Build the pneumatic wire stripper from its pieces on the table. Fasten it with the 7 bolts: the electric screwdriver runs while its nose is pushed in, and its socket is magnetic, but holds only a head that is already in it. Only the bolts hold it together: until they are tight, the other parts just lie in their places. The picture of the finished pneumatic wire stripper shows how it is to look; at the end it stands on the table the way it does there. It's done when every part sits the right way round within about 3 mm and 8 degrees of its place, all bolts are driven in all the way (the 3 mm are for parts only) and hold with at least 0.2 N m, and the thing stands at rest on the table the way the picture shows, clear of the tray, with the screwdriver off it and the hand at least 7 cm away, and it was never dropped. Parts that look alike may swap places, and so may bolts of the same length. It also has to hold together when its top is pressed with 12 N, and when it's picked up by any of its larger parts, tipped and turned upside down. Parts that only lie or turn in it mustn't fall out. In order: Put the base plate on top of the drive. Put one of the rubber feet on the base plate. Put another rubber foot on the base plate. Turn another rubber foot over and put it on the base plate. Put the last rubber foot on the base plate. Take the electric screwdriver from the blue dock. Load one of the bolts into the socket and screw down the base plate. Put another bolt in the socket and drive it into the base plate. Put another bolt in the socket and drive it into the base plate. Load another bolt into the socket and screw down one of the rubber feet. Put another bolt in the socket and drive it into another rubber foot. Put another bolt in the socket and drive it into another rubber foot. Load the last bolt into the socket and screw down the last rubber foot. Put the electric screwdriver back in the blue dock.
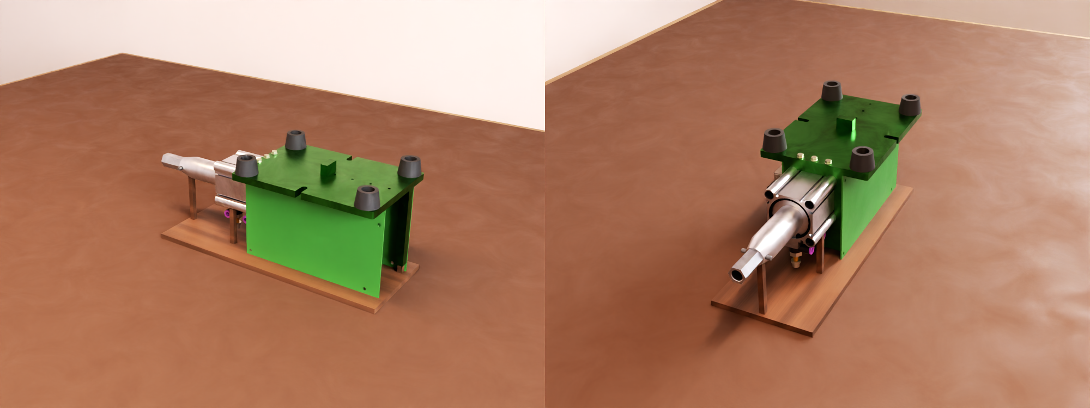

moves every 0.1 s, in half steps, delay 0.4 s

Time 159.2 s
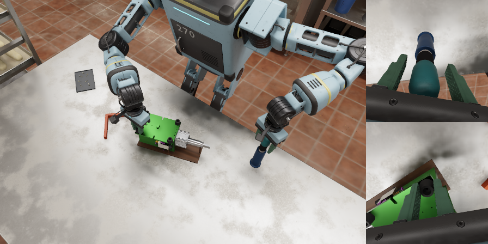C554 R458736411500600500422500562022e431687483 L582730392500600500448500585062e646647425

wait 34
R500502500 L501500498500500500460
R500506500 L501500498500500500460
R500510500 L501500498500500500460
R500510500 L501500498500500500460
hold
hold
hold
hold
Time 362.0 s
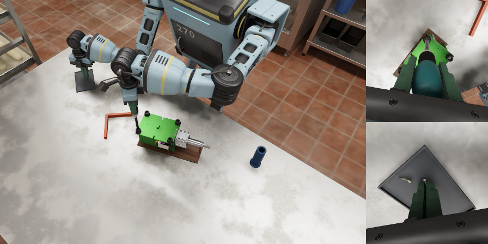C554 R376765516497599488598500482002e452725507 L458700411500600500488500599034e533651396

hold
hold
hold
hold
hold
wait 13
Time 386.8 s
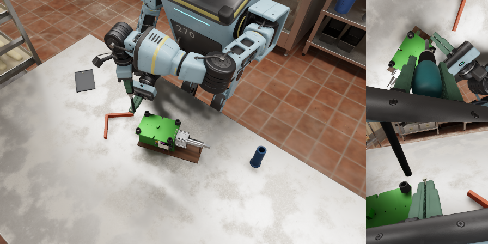C554 R450728428462527412408500540002e449735547 L452687426499600500498500600034e525644402

L503504499
hold
L499500502
L497498501
L498498499
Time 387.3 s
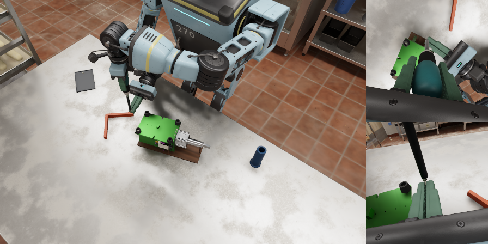C554 R450728428462527412408500539002e449735547 L450688428499600500508500600034e523645404

L501500498
L504500502
L503500503
L499500502
hold
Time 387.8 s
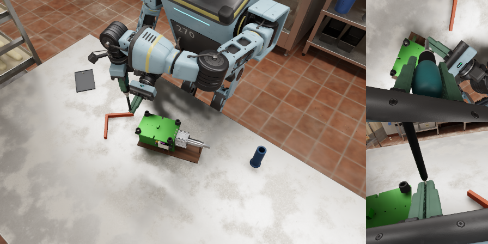C554 R450728428462528412408500540002e449735547 L449688428500600500507500600034e522645404

hold
hold
hold
hold
hold
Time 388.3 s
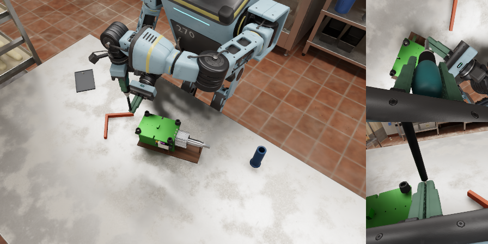C554 R450728428462527412408500540002e449735547 L450689428500600500507500600034e522645404

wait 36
R500500500500500500514
R500500500500500500510e494494499
hold
hold
hold
R504498506
R507498518500500500506 L500498500
R509504541506496501500 L507500499
R504510563519492502500 L518500499
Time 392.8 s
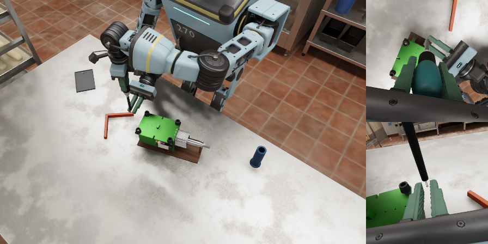C554 R450728428462527412408500540012e448734547 L450689428499600500507500600034e523645404

R485514570527488503500 L538498497
R462518562531486504500 L561498494
R449522554533486503500e413448535 L578498490
R442524554535488504500 L590498488e574498460
R439524552535488504500 L593496490
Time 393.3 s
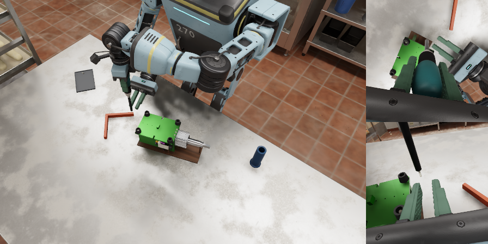C554 R451729439466535413407496535018e442731557 L452689428499600500507500600034e526645401

R437522551533486503500 L592494489
R439524556533486503500 L592498489
R442518560533486503500 L595500486
R445518561534486502500 L586510487e579506479
R444520561534488502500e457428525 L569522492
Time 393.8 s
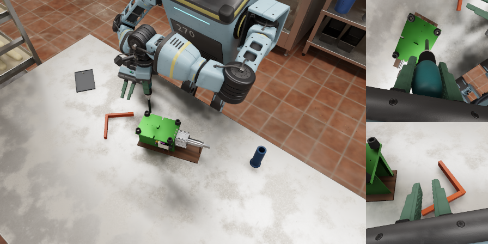C554 R436735454474560424403484520018e421714567 L475689425499600500507500600034e547646390

R442520560533488503500 L543528497
R440516559533486503500 L516524498
R443524563536486502500 L504524502
R445518561535486504500 L499510502
R448518560533486503500 L499502502
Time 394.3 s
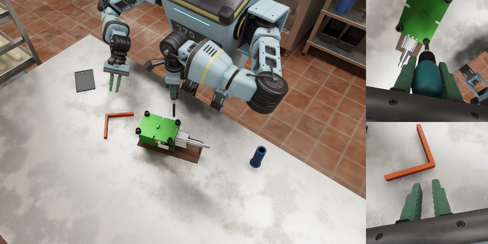C554 R420741471481581444403478501018e408694576 L497692422499600500507500600034e566648385

R444518559533486503500 L499500502
R441518557533488503500 L500500500
R441518557533488503500 L500500500
R441516557533486503500
R441516557533486503500
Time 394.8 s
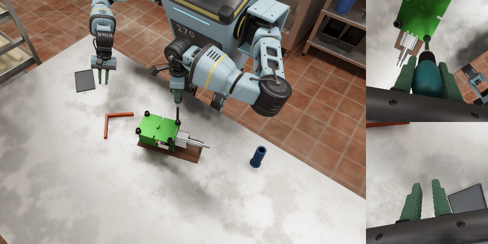C554 R405746488484594471405478480018e405683580 L498696422499600500507500600034e566651385

R438514558534486506500
R439514561535486504500
R439514561533488503500
R442514560533488503500
R445520557533486505500
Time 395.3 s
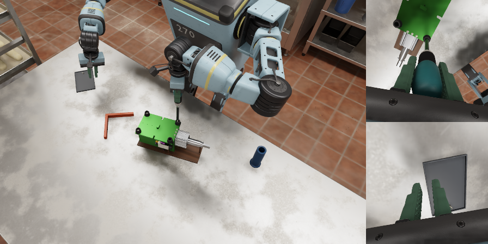C554 R388751504483599500409485462018e403681579 L498696423499600500507500600034e566651385

R450530550533486505500
R465534535524490504500
R485532515512496503500
R497522503
R500512500
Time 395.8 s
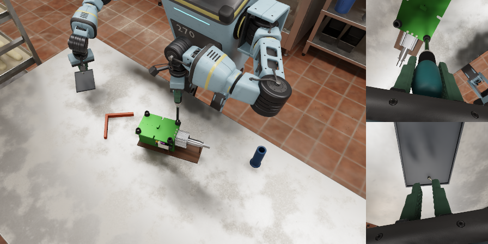C554 R372756521478593529415497447018e403683575 L498696423499600500507500600034e566651385

hold
hold
hold
hold
hold
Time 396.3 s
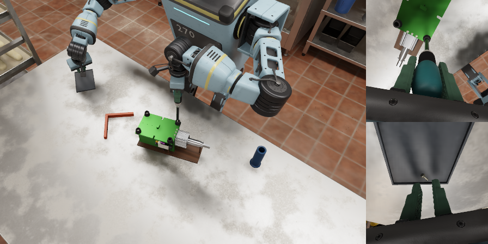C554 R369762524476590536417501444018e403686573 L498696423499600500507500600034e566651385

hold
hold
hold
hold
hold
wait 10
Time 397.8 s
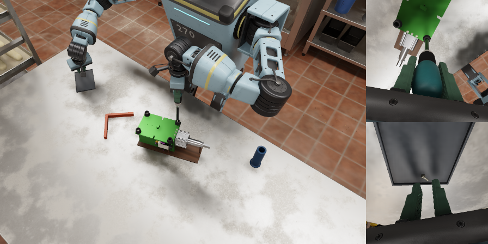C554 R369762524476590536417500444018e403686573 L498696423499600500507500600034e566651385

hold
hold
hold
hold
hold
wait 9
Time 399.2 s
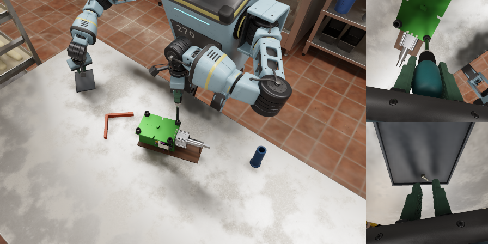C554 R369762524476590536417500444018e403686573 L498696423499600500507500600034e566651385

hold
hold
hold
hold
hold
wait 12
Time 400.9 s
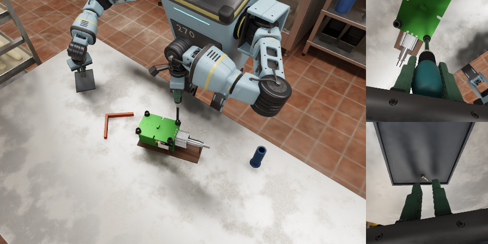C554 R369762524476590536417500444018e403686573 L498696423499600500507500600034e566651385

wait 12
R500502500498498499492 L500500500
R498506499498496499500
R497510501500494500500 L502502501
R497512501 L502502501
R500510500500498500500 L502504501
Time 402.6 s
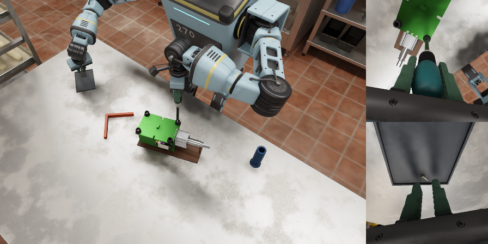C554 R369762524476590536417500444018e403686574 L498696423499600500507500600034e566651385

R501510498 L500506500
R501508498 L500504500
L500502500
hold
R501506498498500499503
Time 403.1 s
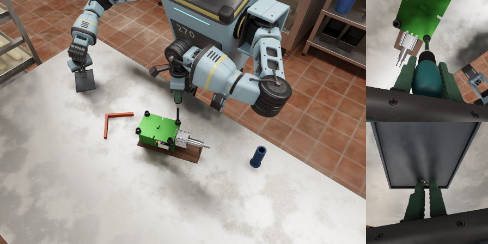C554 R369765524475590535419500441009e404687573 L498697423499600500507500600034e566651385

R501506498498500499503
R502506501501500498495
hold
hold
hold
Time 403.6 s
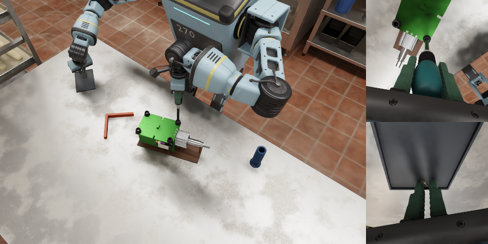C554 R369765524475590535419500441012e404687573 L499698423499600500507500600034e566652385

R502506501498500499495
hold
hold
hold
hold
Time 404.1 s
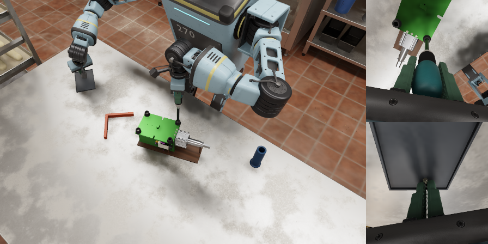C554 R369765523475590535419500441002e404687573 L499698423499600500507500600034e566652385

hold
hold
hold
hold
hold
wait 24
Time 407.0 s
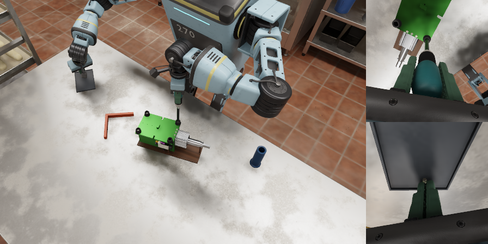C554 R369765523475591534419500441002e404687573 L499698423499600500507500600034e566652385

L499500502
L497502501
L498504499
hold
L500504500
L500506500
L500504500
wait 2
